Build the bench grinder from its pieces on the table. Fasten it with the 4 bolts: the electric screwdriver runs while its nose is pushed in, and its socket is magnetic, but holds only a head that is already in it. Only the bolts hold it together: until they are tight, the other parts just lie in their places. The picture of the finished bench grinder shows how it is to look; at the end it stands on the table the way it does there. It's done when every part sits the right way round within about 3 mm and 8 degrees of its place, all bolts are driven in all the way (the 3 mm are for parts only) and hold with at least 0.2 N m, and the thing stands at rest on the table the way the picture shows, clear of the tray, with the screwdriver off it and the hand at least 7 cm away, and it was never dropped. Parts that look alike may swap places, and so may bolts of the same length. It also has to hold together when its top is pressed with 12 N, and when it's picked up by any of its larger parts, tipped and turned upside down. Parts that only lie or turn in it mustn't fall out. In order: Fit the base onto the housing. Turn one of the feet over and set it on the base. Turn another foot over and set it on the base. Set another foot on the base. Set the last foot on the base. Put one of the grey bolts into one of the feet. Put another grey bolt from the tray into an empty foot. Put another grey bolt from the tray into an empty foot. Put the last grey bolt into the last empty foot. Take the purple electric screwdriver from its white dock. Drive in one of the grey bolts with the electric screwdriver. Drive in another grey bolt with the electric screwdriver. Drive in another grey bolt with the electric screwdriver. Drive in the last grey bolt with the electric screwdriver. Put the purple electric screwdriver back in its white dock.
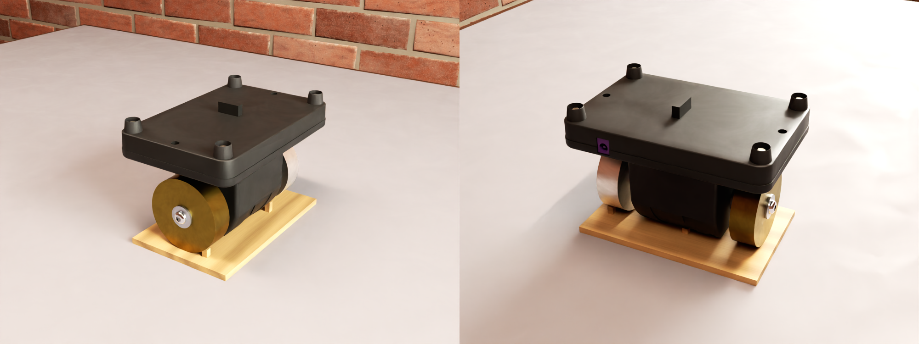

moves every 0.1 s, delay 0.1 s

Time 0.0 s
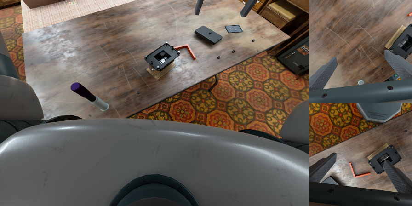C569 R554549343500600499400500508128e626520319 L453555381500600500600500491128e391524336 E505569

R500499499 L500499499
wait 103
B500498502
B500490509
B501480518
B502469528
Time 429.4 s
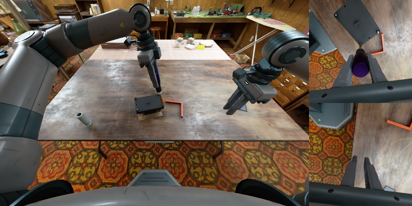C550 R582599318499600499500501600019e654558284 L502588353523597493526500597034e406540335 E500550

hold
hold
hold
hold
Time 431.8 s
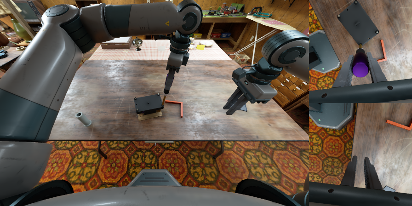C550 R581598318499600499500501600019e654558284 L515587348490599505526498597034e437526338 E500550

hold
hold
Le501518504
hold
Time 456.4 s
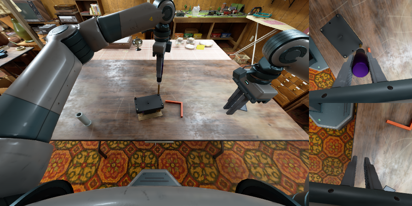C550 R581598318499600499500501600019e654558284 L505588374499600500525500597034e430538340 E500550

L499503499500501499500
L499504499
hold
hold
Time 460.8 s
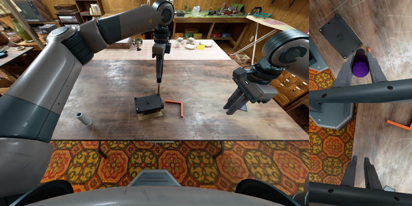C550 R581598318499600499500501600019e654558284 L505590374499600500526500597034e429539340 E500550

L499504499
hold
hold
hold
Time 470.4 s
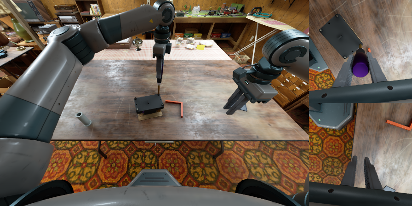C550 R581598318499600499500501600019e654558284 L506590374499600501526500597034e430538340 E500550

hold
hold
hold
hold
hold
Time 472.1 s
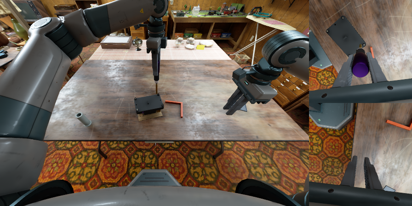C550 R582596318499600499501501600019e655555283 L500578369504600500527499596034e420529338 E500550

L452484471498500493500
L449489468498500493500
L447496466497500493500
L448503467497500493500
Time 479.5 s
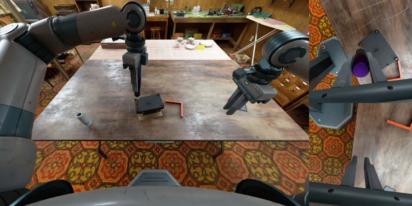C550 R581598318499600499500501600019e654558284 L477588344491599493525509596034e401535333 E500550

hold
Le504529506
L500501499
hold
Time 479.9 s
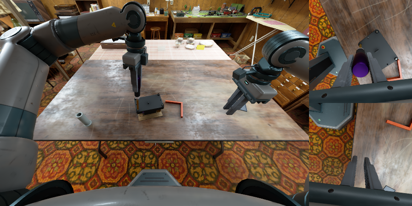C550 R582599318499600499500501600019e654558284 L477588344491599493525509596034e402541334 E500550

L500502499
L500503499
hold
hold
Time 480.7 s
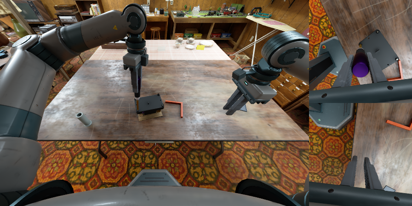C550 R582599318499600499500501600019e654558284 L477589344490599492525510596034e403543335 E500550

L496502496504501495500
L494502494505500494500
L492502493505500493500
L491502492505500493500
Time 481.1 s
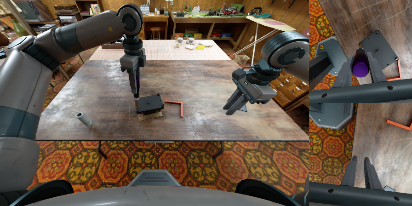C550 R581599318499600499500501600019e654558284 L475589343494600496526505597034e398544333 E500550

L492503493504500494500
L495503495
L497503497501500498500
hold
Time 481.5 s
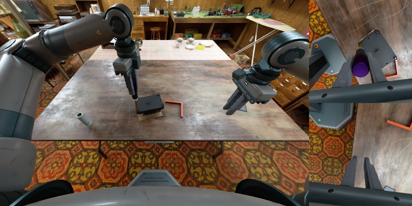C550 R582593314499600499501501600019e655553278 L475583337499600500527500596034e394539328 E500550

hold
hold
L499503499
hold
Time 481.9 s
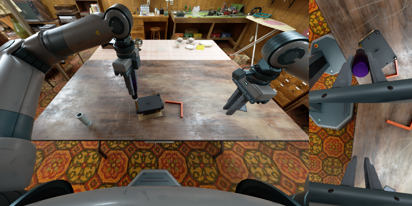C550 R582599318499600499500501600019e654558284 L473589341499600500526500597034e393545331 E500550

hold
L500503499
hold
hold
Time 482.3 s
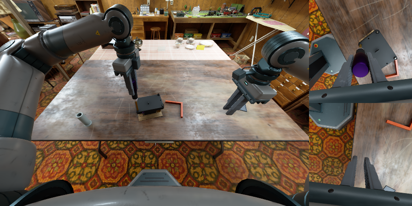C550 R582599318499600499500501600019e654558284 L474589341499600500526500597034e393545331 E500550

L499503499
hold
hold
hold
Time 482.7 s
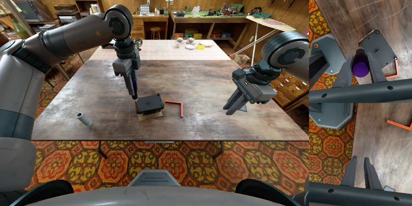C550 R582599318499600499500501600019e654558284 L473590341499600500526500597034e393545331 E500550

L499503499
hold
hold
hold
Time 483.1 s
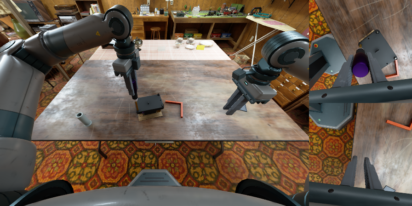C550 R582599318499600499500501600019e654558284 L473590341499600500526500597034e393545331 E500550

L500503499
hold
hold
L499503499
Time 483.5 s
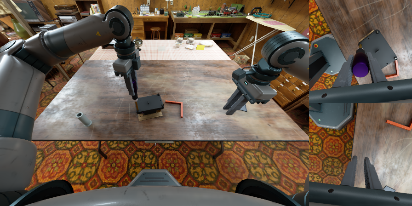C550 R582599318499600499500501600019e654558284 L474590341499600500526500597034e393545331 E500550

hold
hold
hold
hold
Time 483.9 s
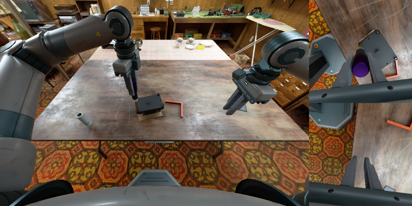C550 R582599318499600499500501600019e654558284 L473590341499600500526500597034e393545331 E500550

L499503499
hold
hold
hold
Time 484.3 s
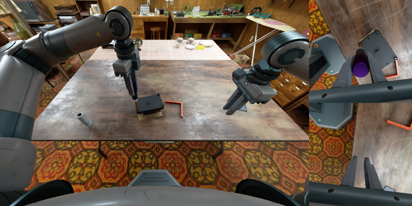C550 R582599318499600499500501600019e654558284 L473590341499600500526500597034e393545331 E500550

L500503499
hold
hold
L499503499
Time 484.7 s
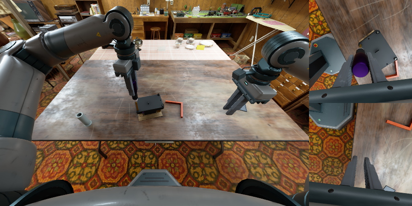C550 R582599318499600499500501600019e654558284 L474590341499600500524500597034e393545331 E500550

hold
hold
hold
hold
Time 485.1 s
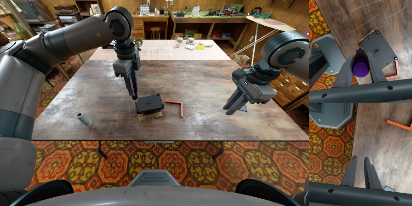C550 R582599318499600499500501600019e654558284 L473590341499600500526500597034e393546331 E500550

hold
hold
hold
hold
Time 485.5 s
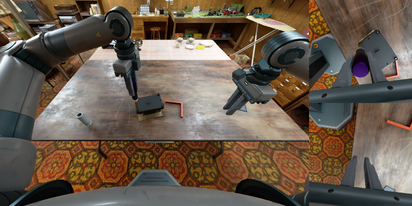C550 R582599318499600499500501600019e654558284 L473590341499600500526500597034e393546331 E500550

Le512541507
hold
hold
hold
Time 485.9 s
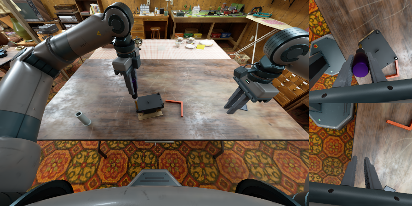C550 R582597319499600499500501600019e654558285 L474588341499600500526500597034e396552333 E500550

L499502498
hold
L500503499
hold
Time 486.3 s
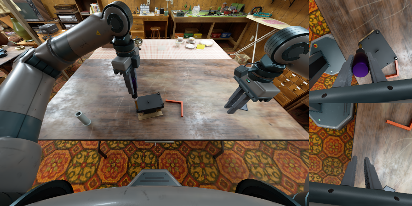C551 R582599316499600499500501600019e654560281 L474590339500600501526500596034e396555331 E500550

hold
hold
hold
hold
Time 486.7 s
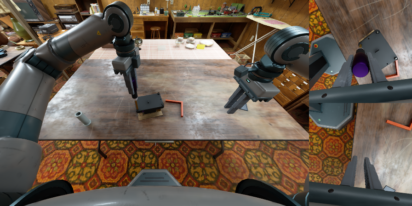C550 R585592317499600499502501600019e656553282 L477584342499600500527500596034e399548335 E500550

L499503499
hold
hold
hold
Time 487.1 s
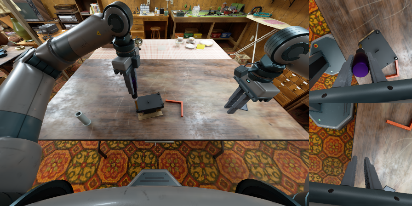C550 R585592318499600499502501600019e656553282 L477584342499600500527500596034e399548335 E500550

hold
hold
hold
hold
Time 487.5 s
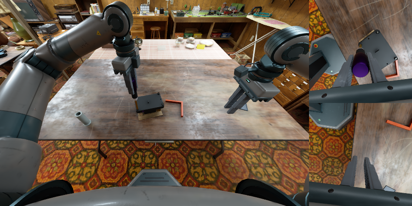C550 R585592318499600499502501600019e656553282 L477584342499600500527500596034e399548335 E500550

hold
hold
hold
hold
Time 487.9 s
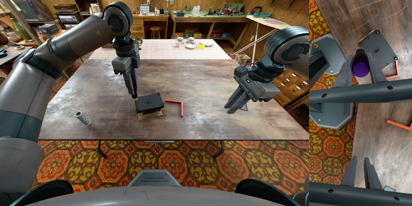C550 R585592318499600499502501600019e656553282 L477584342499600500527500596034e399548335 E500550

hold
hold
hold
hold
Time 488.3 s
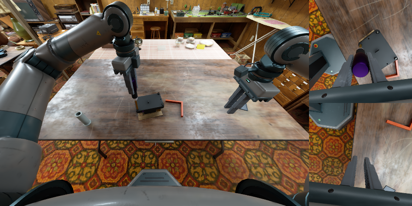C550 R585592318499600499502501600019e656553282 L477584342499600500527500596034e399548335 E500550

hold
hold
hold
hold
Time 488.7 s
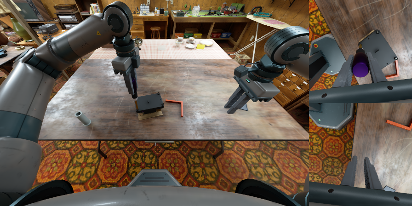C550 R585592318499600499502501600019e656553282 L477584342499600500527500596034e399548335 E500550

hold
hold
hold
hold
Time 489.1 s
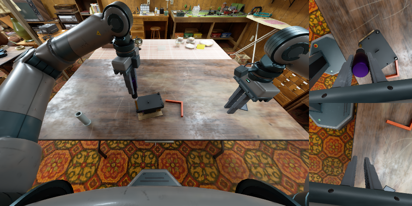C550 R585592318499600499502501600019e656553282 L477584342499600500527500596034e399548335 E500550

hold
hold
hold
hold
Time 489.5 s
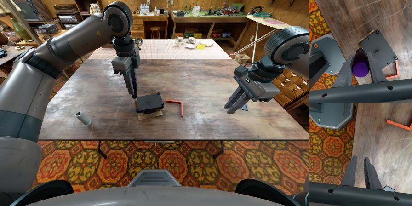C550 R585592318499600499502501600019e656553282 L477584342499600500527500596034e399548335 E500550

hold
hold
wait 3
L500500499e498497499
L499496498e496489498
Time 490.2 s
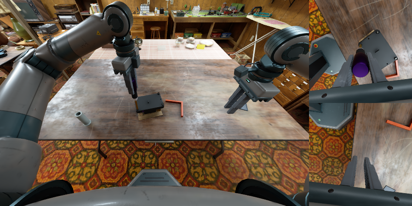C550 R585592317499600499502501600019e656553282 L477584342499600500527500596034e399548335 E500550

L496490498e491479495
L490484498e485471491
L480478497e477462485
L470473497e469455478
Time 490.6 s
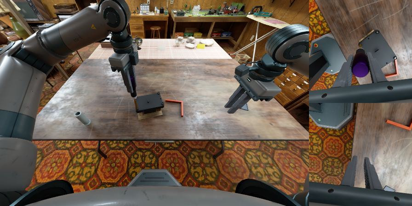C550 R581590317499600499500501600019e653552282 L471578340500600500526500596034e391537329 E500550

L459473496e460452469
L450477495e452459461
L442481495e450475459
L438486495e450484456
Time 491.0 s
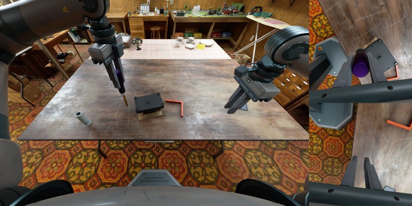C550 R584592317499600499502501600019e656553282 L459572341500600500527500596034e379525320 E500550

L436489495e453492455
L436491494
L437495493
L437498493e462513460
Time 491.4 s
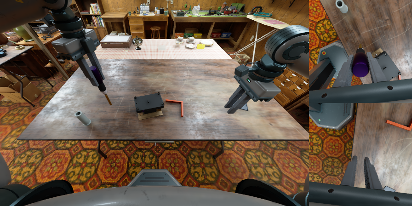C551 R582598315499600499500501600019e654559281 L434575336500600500526500596034e360530300 E500550

L437502494
L437504495
L437507495
L439510494
